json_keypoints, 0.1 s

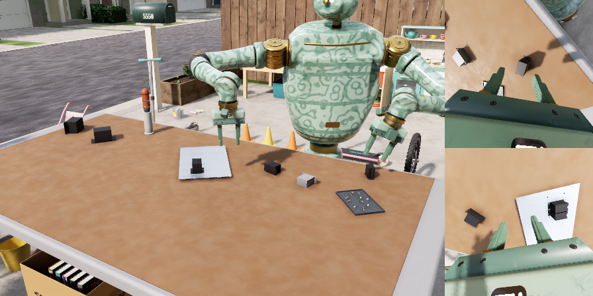R 422 -421 132, 0 0 -100, 13 -99 0, 50. L 437 96 85, 0 -35 -94, -2 94 -35, 58. Base. Camera 1806 -358 662, -93 -6 -37, -5 100 -3
{"right": {"points": [421.8, -421.3, 251.6, 417.2, -386.4, 131.8, 426.1, -455.4, 131.5]}, "left": {"points": [437.5, 138.0, 197.5, 436.2, 132.5, 71.4, 438.0, 59.2, 98.9]}, "base": [0.0, 0.0, 0.000]}

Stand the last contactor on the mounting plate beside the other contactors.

{"right": {"points": [421.7, -421.3, 251.8, 417.1, -386.3, 131.9, 426.0, -455.4, 131.7]}, "left": {"points": [438.6, 116.0, 202.2, 449.6, 128.0, 76.4, 425.7, 51.2, 93.9]}, "base": [0.1, 0.1, -0.001]}
